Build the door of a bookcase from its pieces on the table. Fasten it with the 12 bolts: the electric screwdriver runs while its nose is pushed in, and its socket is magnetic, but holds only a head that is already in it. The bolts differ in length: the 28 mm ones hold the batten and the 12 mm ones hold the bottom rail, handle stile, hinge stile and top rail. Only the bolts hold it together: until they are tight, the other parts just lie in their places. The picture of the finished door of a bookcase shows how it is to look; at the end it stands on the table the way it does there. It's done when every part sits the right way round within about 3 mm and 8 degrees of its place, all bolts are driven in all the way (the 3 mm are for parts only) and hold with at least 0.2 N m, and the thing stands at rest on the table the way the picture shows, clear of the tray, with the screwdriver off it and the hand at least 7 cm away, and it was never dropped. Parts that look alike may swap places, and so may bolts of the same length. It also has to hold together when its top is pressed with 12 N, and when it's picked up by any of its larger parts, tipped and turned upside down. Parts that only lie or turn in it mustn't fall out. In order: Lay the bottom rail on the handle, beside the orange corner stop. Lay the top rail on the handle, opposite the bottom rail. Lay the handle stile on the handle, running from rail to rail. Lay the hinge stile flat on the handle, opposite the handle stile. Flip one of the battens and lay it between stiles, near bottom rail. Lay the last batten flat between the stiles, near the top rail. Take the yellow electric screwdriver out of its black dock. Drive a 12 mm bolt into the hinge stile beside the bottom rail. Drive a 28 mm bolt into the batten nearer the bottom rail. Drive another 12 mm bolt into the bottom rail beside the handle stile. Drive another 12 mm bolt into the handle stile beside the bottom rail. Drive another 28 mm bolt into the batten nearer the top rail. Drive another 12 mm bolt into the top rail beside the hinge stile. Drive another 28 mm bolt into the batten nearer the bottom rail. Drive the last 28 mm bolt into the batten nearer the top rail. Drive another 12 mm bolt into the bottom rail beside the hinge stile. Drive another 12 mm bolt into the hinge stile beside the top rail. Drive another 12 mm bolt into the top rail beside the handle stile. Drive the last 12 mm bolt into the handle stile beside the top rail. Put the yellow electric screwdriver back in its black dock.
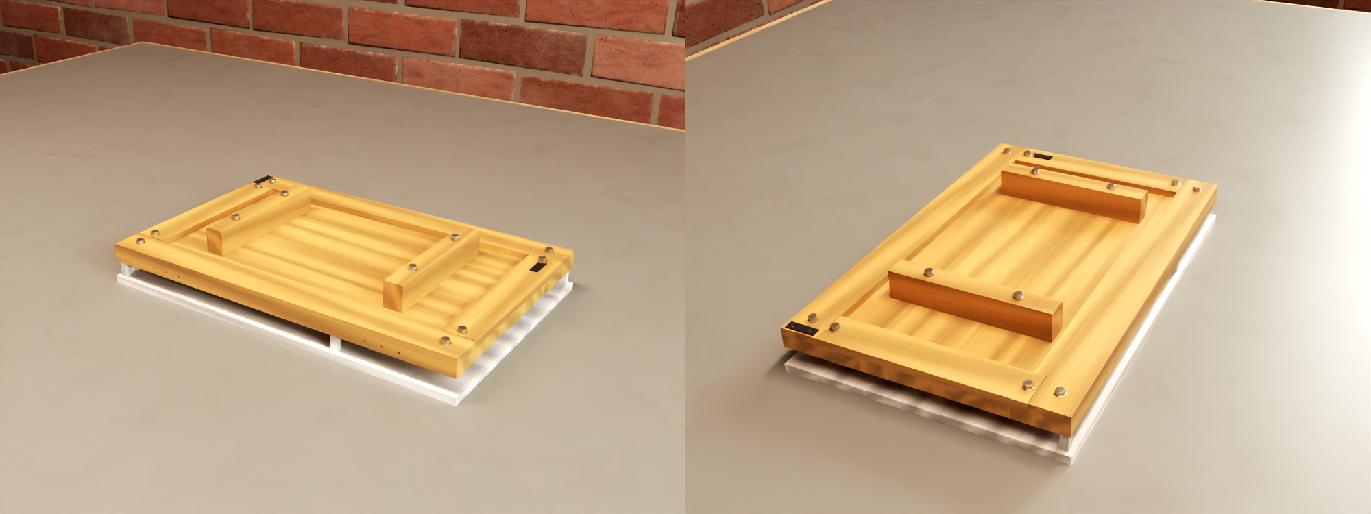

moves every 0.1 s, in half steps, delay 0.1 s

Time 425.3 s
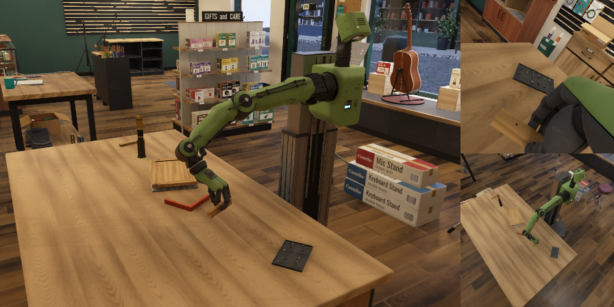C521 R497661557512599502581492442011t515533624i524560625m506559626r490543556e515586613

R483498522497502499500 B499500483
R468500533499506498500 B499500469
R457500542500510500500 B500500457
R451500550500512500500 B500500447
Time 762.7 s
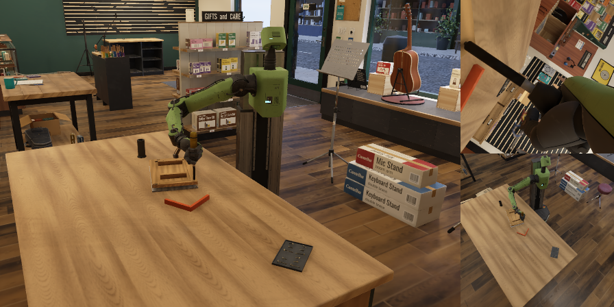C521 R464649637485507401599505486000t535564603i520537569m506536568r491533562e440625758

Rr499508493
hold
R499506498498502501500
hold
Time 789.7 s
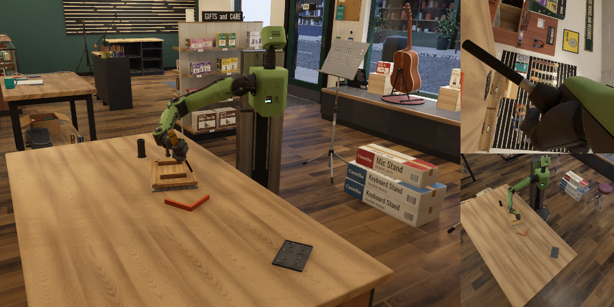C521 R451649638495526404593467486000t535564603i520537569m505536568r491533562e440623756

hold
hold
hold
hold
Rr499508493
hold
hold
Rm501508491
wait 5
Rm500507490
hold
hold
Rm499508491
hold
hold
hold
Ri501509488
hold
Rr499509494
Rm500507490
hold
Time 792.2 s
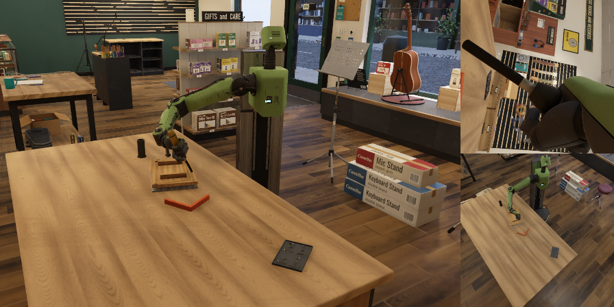C521 R451649638495526404593467486000t535564603i520537569m505536568r491533562e440623756

hold
hold
Rr499508493
hold
Rm501507490
hold
hold
Rr500508492
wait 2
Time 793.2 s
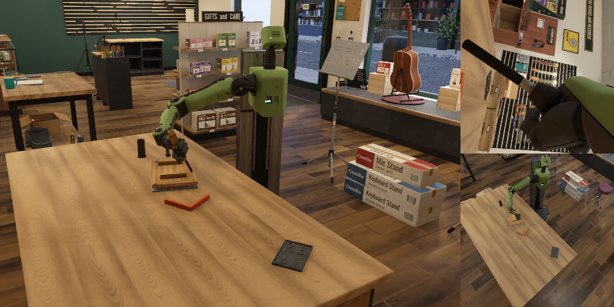C521 R451649638495526404593467486000t535564603i520537569m506536568r491533562e440623756

hold
hold
Rm500508490
hold
hold
Rr499508493
Rm499508491
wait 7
Rm500507490
hold
hold
hold
hold
hold
hold
R502498499504500500500m501508490
R505498496510504498500
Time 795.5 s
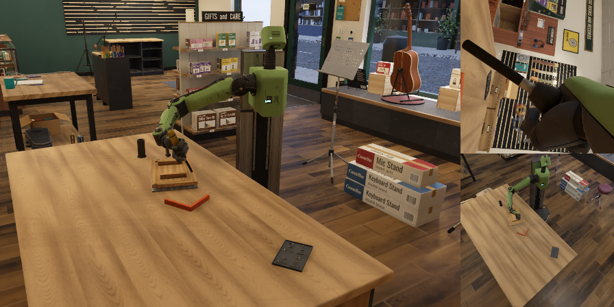C521 R451649638495526404593467486000t535564603i520537569m505536568r491533562e440623756

R508498493516510496500
R511496491521514493500
R516496491525518492500
R517496493526522489500
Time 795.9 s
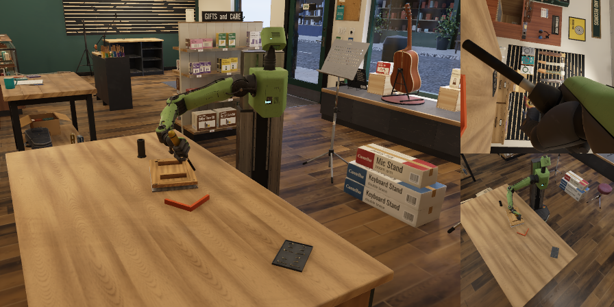C521 R452649637489538408591466475000t535564603i520537569m506536568r491533562e439620756

R518498497526524489500
R518498501526524489500m500508491
R517498504523524488500r499509494
R516498507523526488500
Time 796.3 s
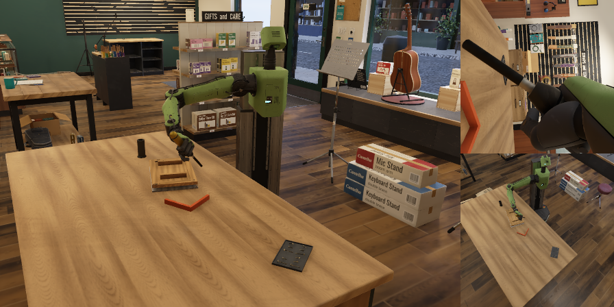C521 R455650637478555419582466454000t535564603i520537569m506536568r491533562e437611755

R516496508521526489500m499507490
R518498512520528490500r499508493
R519498514519528488500
R519498516519528488500
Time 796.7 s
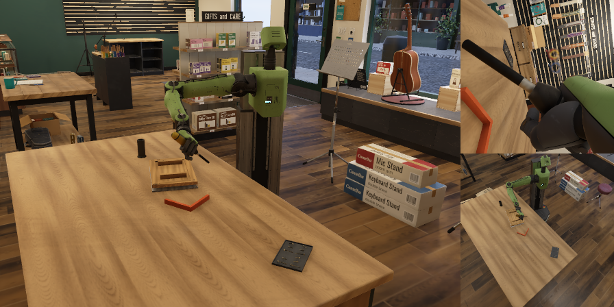C521 R458650639468567433568467434000t535564603i520537569m505536568r490534562e436601752

R519498516516530487500
R521500515513530488500
R522500512510530487500
R523502510508528488500m500507490
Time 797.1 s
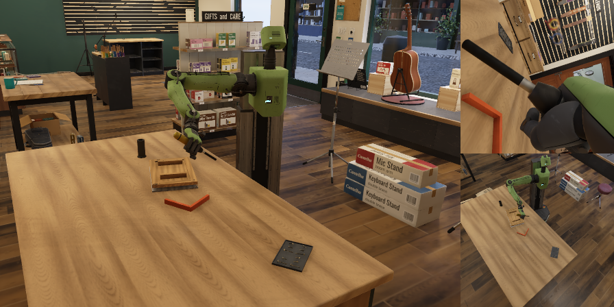C521 R462651643462577448550469419000t535564603i520537569m505536568r490534562e438586746

R524502505506526489500r500508492
R527502502502524488500
R528504499499524487500
R529506497498520490500
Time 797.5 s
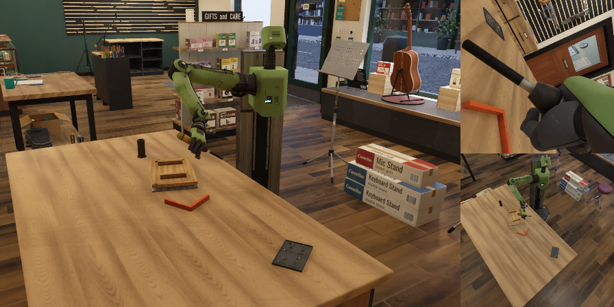C521 R467651645460581457531468410000t535564603i520537569m505536568r491533562e445573736

R526506496496516491500
R523504497497510493500
R514504498498506494500m501507490
R506502500r499508493
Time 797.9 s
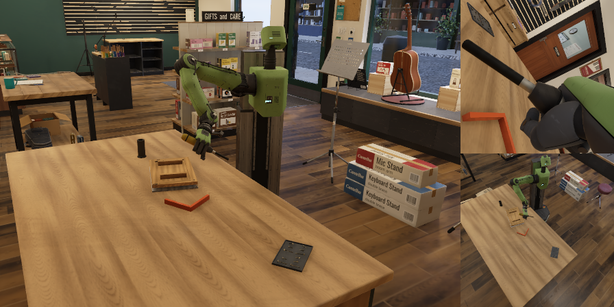C521 R472652644461582459520464409000t535564603i520537569m505536568r491533562e455565725

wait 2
R501500502
hold
B500500502
R509500496m500507490 B500500511
R529498486500496500500 B500500527
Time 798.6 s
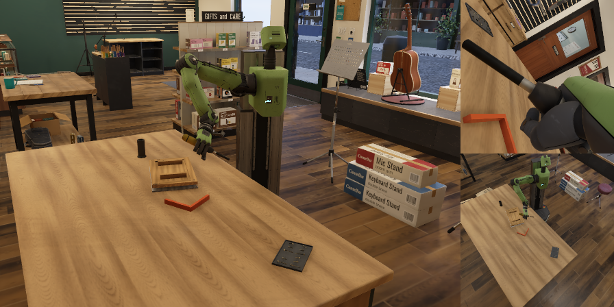C521 R472652644461582459519463409000t535564603i520537569m506536568r491533562e456564723

R558498472503492501500 B500500545
R578500464503488501500 B500500558
R580502469503488501500 B500500567
R564498482500490500500 B500500569
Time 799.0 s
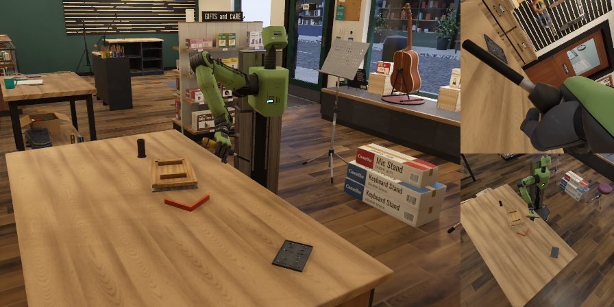C521 R500652631468583454534464413000t535564603i520537569m506536568r491533562e480558704

R537496496m499508491 B500500566
R507494501 B500500557
R476496505500504500500 B500500543
R445496508499508498500 B500500526
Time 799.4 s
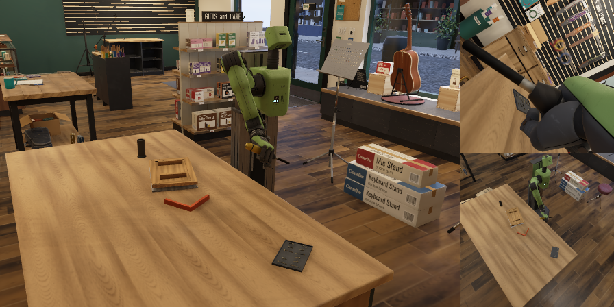C521 R542652623479583448553464423000t535564603i520537569m505536568r491533562e510556688

R419496509499510498500 B501500510
R413498510499512498500m500507490 B504500501
R428500510499510498500 B510500499
R459504506 B517500499
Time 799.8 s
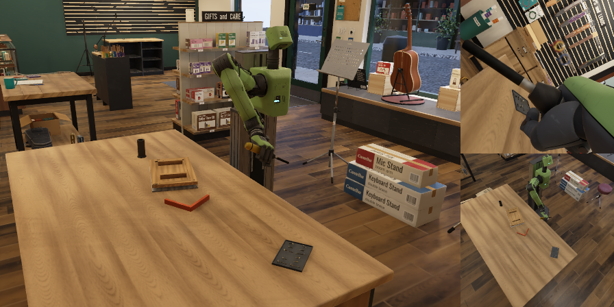C521 R536652623479582447551463422000t535564603i520537569m505536568r491533562e497561689

R483504501500502500500 B524500499
B530500500
B535500500
Rm501508490 B541500500
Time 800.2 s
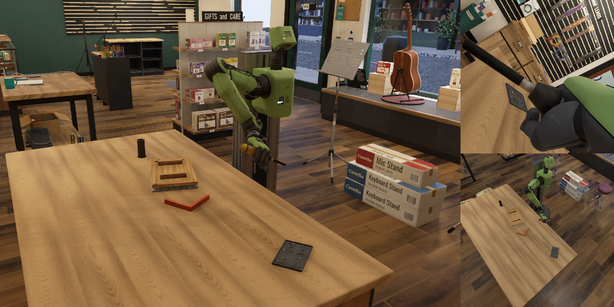C521 R534652616478582448548463421000t535564603i520537569m505536568r491533562e492564685

Ri502509488 B547500500
B552500500
B556500500
B560500500
